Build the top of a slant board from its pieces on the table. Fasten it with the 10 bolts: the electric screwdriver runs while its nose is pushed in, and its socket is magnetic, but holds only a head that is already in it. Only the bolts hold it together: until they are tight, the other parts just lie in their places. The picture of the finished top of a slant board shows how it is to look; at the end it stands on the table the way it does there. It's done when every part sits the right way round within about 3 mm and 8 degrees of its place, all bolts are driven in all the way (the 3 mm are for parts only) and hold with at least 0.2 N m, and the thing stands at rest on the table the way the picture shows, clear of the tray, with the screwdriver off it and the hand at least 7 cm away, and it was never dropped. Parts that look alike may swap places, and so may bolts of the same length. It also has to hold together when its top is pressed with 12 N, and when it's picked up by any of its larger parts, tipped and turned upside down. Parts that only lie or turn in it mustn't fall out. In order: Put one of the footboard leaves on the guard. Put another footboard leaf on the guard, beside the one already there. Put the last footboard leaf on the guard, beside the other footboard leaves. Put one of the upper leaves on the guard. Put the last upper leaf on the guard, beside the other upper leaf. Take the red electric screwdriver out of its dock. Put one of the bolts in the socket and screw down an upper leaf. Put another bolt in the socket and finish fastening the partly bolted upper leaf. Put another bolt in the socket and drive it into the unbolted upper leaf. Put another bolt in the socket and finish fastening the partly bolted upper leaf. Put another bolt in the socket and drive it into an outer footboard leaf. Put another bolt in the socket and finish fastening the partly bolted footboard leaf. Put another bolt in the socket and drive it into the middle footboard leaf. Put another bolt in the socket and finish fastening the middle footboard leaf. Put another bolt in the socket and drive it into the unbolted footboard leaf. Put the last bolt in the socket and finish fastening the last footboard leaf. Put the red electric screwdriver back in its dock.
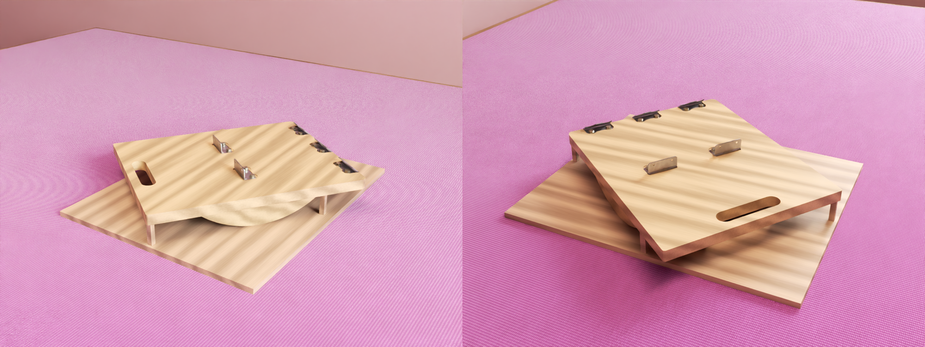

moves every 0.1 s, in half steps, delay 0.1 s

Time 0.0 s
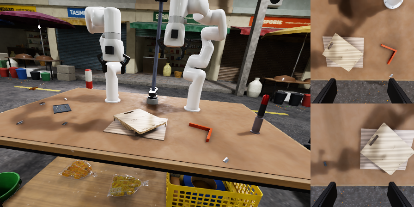C519 R448528442500600500599500488089e403459538 L523504449499600500599501488089e593459527

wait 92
R497500499500502500460 L502500496500498500460
R486502497500508500460 L509502488500494500460
R468504494500516500460 L519504477500490500460
R446508488500528500464 L530506461500482500500
R428514485500540500500 L541508445500474500464
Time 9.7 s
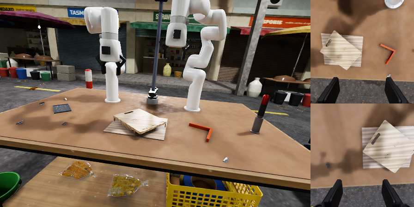C519 R443528441500600500598500479068e403459539 L526504446499600500600501494077e593459527

R411522481500550500500 L552516431500468500500
R405530478500556500500 L558522425500466500500
R403544479500558500500 L561530423500466500500
R409556480500558500500 L560536424500468500500
R411564484500558500500 L555542425499468498500
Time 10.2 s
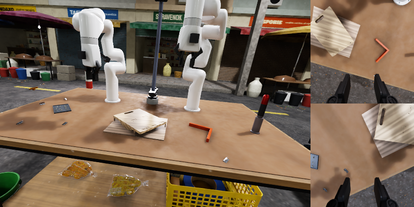C519 R419537435500600500576500435046e403459540 L541510426499600500597501524046e588458522

R417568482498556501500 L552548427499470498500
R423570481498556501500 L550550432498474501500
R425576480500558500500 L551558434498474501500
R428580481498558501500 L549562438500476500500
R437580484498554501500 L545564440500478500500
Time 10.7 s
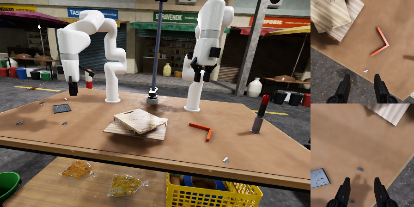C519 R397556431500600501531501405046e411458531 L555524407500600501587500549046e581458511

R442578488498550501500 L548570441497478499500
R452564489497540499500 L543574444497482499500
R467544492498528501500e530516456 L541574445497484499500
R482524494498516501500 L541576447500484500500
R495510496498508501500 L541578447498486501500
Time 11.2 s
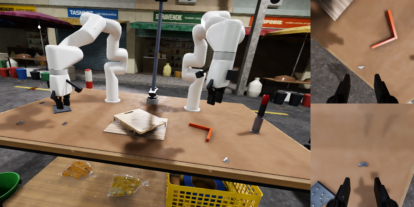C519 R384573428500600501493501400046e422462515 L567544391500600500577500564046e574462497

L538580451498488501500
R502500499 L537580450498490501500
L533582454500492500500
L529572459497492499500
L522556466497494499500e490532460
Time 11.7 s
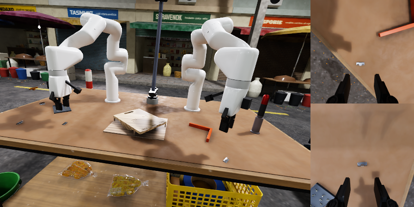C519 R384573428499600500491500400046e423463513 L577566378500600501570499572046e569471480

L513540476498496501500
L508526486
L508510493
hold
hold
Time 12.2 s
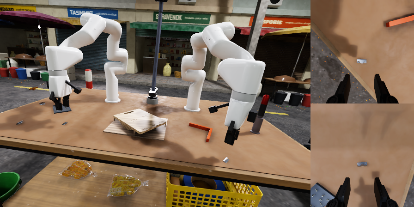C519 R384573428499600500491500400046e423463513 L580573373500600500568500574046e568476472

hold
hold
hold
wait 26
L500508500
L500520500500502500500
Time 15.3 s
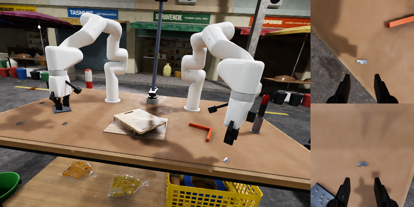C519 R384573428499600500491500400046e423463513 L580573373500600500568500574046e568476473

L500540500
L499554498500504500500
L497560499500504500500
L500554500500504500500
L500538500
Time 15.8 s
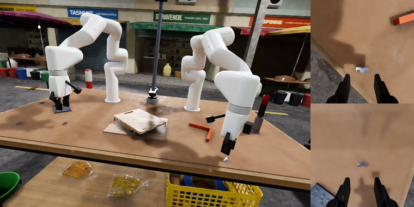C519 R384573428499600500491500400046e423463513 L580586373500600501570500572046e567480469

L500526500
L499510498
hold
hold
hold
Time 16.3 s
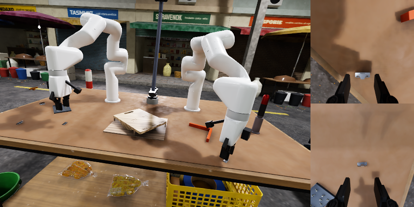C519 R384573428499600500491500400046e423463513 L580591373500600500570500571046e567482466

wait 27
L500508500
L500518500
L501524502
L501520502
L500512500
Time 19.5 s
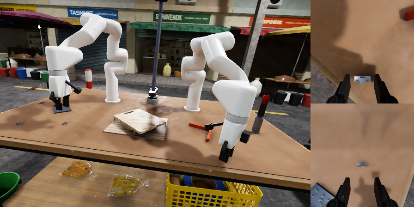C519 R384573428499600500491500400046e423463513 L580594373500600500570500571046e567483465

hold
hold
L502498499500500500474
hold
L500500500
hold
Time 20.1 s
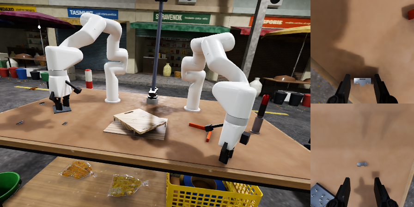C519 R384573428499600500491500400046e423463513 L580595373500600500570500571041e567484465

hold
hold
hold
hold
hold
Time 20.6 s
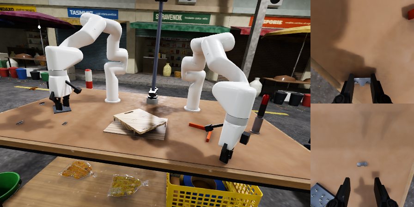C519 R384573428499600500491500400046e423463513 L580595373500600500570500571031e567484465

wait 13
L500496500
L500488500500498500500
L497472502499492498500e489488513
L492458507499484498500
L484450512499472498500
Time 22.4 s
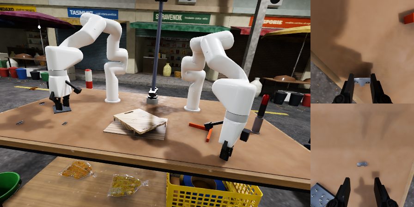C519 R384573428499600500491500400046e423463513 L580592373500600500568500573031e566483466

L479444520499456498500
L469440526499446498500
L469442526498442497500
L467444531499438498500
L463444532499438498500
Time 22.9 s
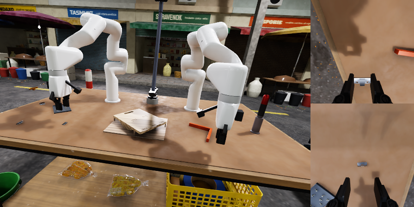C519 R384573428499600500491500400046e423463513 L572576380502600499527501596031e563474477

L463448532499440498500e487476545
L460452534499440498500
L458454535498438497500
L457456537498436497500
L452462541496438498500
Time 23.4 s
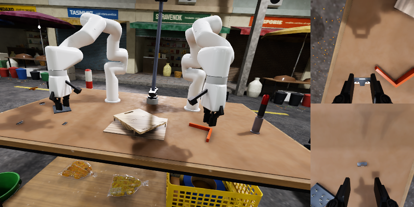C519 R384573428499600500491500400046e423463513 L561562389504600498469503595031e562467490

L450466542496438498500
L448474545497438499500
L447480544497438499500
L449490543496440498500
L445498547496438498500
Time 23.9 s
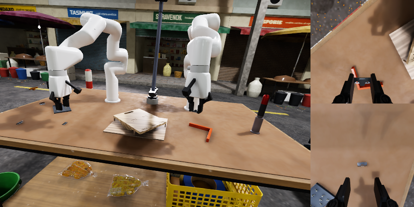C519 R384573428499600500491500400046e423463513 L548555401506600497422506562031e567461501

L446506546495438499500
L448514545494438501500
L450524544496440500500
L452530541495438499500
L452534541493438500500
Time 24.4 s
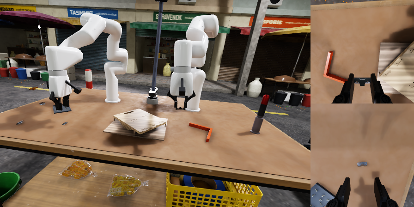C519 R384573428499600500491500400046e423463513 L534558414508600497401508508031e570460506

L454540540493438500500
L457544537493438500500
L457550537493440500500e468506505
L463550532492444502500
L468552529492448502500
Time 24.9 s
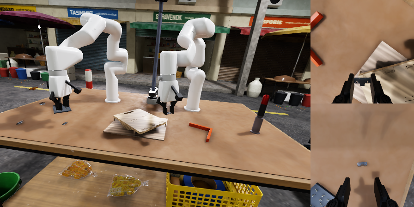C519 R384573428499600500491500400046e423463513 L522570424511599496413507452031e565460507

L476548522494460501500
L483542515496474500500
L492532507498484501500
L498522504
L499512498
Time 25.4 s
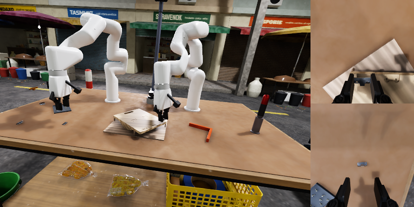C519 R384573428499600500491500400046e423463513 L517581428511599495430504429031e556463507

hold
hold
hold
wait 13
L500502500
L499506498
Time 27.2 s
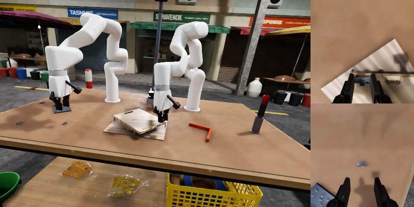C519 R384573428499600500491500400046e423463513 L517583428511599495430504429031e555464507

L499508498
L500506500
L500504500
L499502498
L497502499499500503500
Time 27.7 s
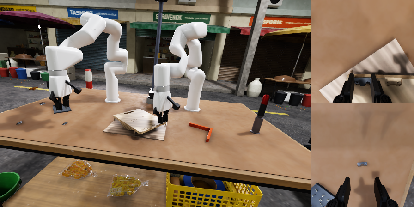C519 R384573428499600500491500400046e423463513 L517584428511599495430504429031e554464506

L500502500502500508500
L500502500506500513500
L502502499507500515500
L501502502504500511500
L499502503
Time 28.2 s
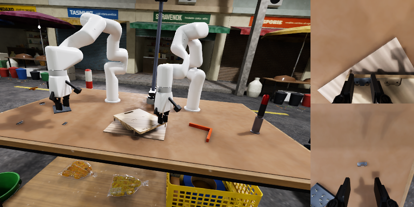C519 R384573428499600500491500400046e423463513 L517585428503600498430501429031e555464505

hold
hold
L500500500500500500514
L500500500500500500512
hold
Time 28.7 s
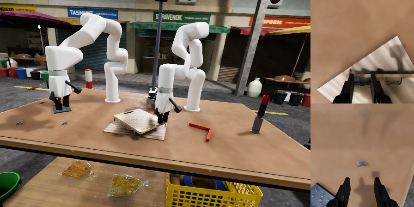C519 R384573428499600500491500400046e423463513 L516585428501600499430500429032e556464505

hold
hold
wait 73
R500506500500498500500 L500494500
R497518499500496500500 L500486500
R494534501500494500500 L502474496
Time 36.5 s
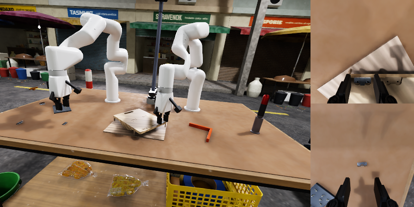C519 R384574428499600500492500400046e423463513 L516585428501600499430500429043e556463505

R491550501500494500500 L508458493
R493558500500494500500 L518444484500500500503
R496556500500494500500 L534438475
R496542500 L553440468
R500528500e509512483 L568442461
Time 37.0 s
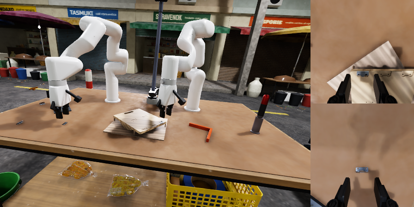C519 R382587428499600501497501400046e425467504 L521573425501600499429500429043e565460507

R500512500497498499500 L583448467
L589452477
R498500501500500500500 L595458487
L595468503e578498521
L600474515
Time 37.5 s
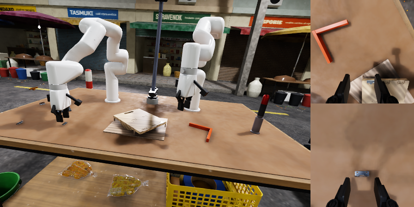C519 R382590428500600500499500400046e426469501 L542559417500600499429500429046e581458509

L599482524
L597488537
L597494544
L586500549503500501500e568526559
L573502547
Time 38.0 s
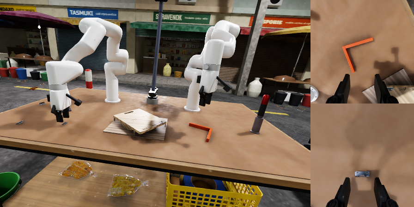C519 R382591428500600500499500400046e426469501 L570554425500600499430499429046e605462522

L556504539502500499500
L533502527
L518500515
hold
hold
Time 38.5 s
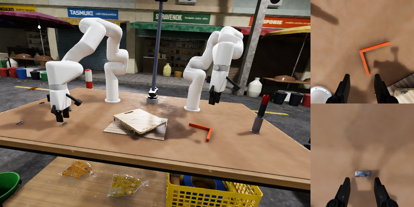C519 R382591428500600500498500400046e426469501 L584554433500600500430500429046e614467533

hold
L500500500
R500500500
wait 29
R500506500
R500514500
R501522502
R498522501
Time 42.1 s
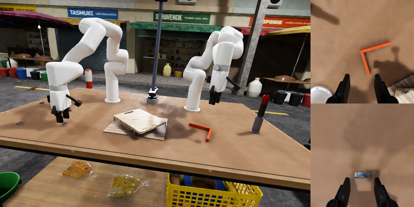C519 R382591428500600500498500400046e426469500 L584554434500600500430500429046e614467533

R498516501
hold
hold
R500500500500502500474
hold
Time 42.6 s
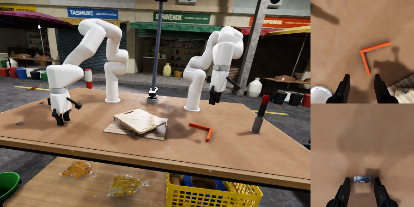C519 R382595428500600500499500400046e426471498 L584554434500600500430500429046e614467533

R500500500500500500500
hold
hold
hold
hold
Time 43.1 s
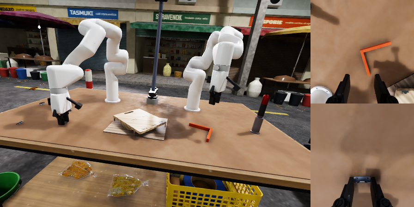C519 R382595428500600500498500400031e426471498 L584554434500600500430500429046e614467533

hold
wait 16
R500498500
R501490502
R505480501500506500500
R515470505500516500500
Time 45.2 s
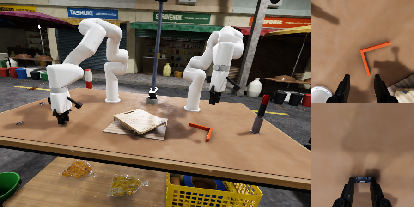C519 R382594428500600500498500400031e426470499 L584554434500600500430500429046e614467533

R528464511500526500500
R541460517500540500500e509476550
R551464523501552497500
R560468527501558497500
R562470526502562499500
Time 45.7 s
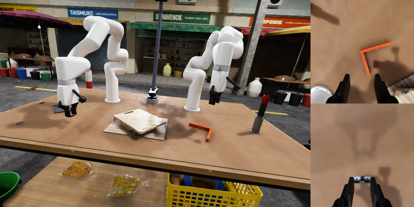C519 R392584433501600499462500407031e427464511 L584554434500600500430500429046e614466533

R567472523502562499500
R565474522502562496500
R569474521502564496500
R570476519503562498500
R570476516501562497500
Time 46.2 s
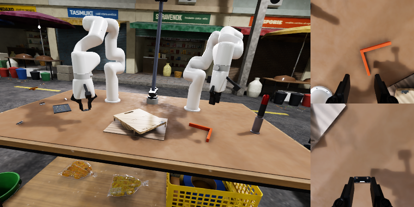C519 R411577438503600500417502444031e415459526 L584554434500600500430500429046e614466533

R571478513501564497500
R571480509502564496500
R574484507503562498500
R572486503502562496500
R574490500502562496500
